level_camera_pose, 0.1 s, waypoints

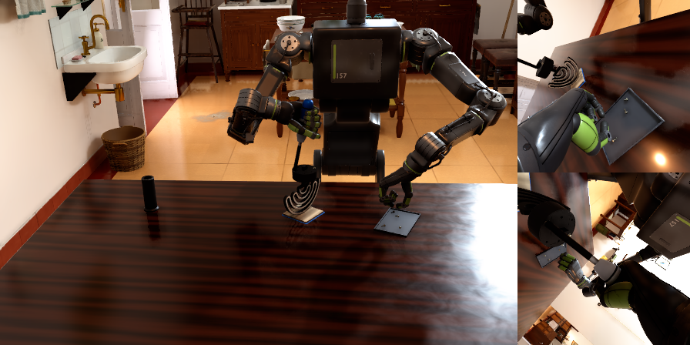R 157 546 1518, 77 23 -60, 55 24 80, 0, tips 35 63 103, 20 37 69, 5 35 69, -9 31 65, -22 30 63. L 367 782 1487, -2 98 -20, 80 -10 -60, 0, tips 17 -36 107, 18 -58 108, 6 -43 74, -10 -40 66, -21 -39 59. Base. Camera 828, -1 40 92, 100 4 0
R539637629577523440555524580000t500500500i500500500m500500500r500500500l500500500 L592695622498598480580490440000t500500500i500500500m500500500r500500500l500500500 B500500500

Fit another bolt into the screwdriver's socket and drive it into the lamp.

R544640630573533440552530580000t499502499i501507486m500509487r499511491l501510485 L592695622498598480579490440000r500501500l501499499 B500499500
